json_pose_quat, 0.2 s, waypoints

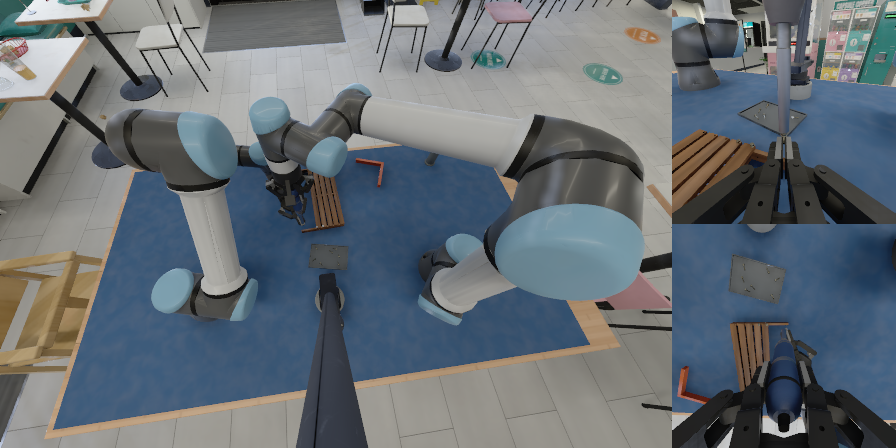R 284 70 267, 0 0 -100, -5 100 0, 30. L 308 79 60, -90 -38 -22, -39 92 0, 2. Camera -99 -8 843, 43 -6 -90, -13 -99 0
{"right": {"position": [0.284, 0.070, 0.267], "rotation": [0.002, 0.024, -1.000, 0.001], "gripper": 0.030}, "left": {"position": [0.308, 0.079, 0.060], "rotation": [0.614, 0.154, -0.764, 0.124], "gripper": 0.002}}

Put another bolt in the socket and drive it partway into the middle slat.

{"right": {"rotation": [0.002, 0.024, -1.000, 0.000], "gripper": 0.000}, "left": {"gripper": 0.000}}
